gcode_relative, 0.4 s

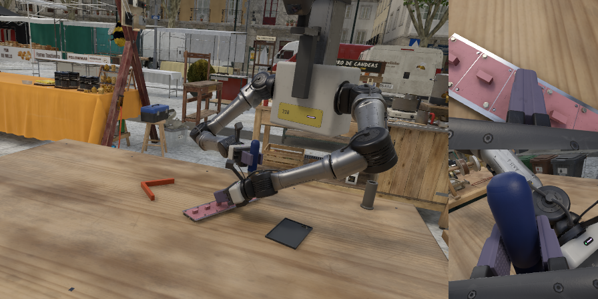R 411 46 172, 26 96 3, 96 -26 2, 31. L 530 6 45, 29 -83 -48, -94 -33 0, 0. Base. Camera 1240 689 501, -69 -66 -28, -71 70 9

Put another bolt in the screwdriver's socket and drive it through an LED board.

T1 G91 G1 X-1.1 Y3.3 Z-0.3 A0.0 B0.0 C0.0 S0.2
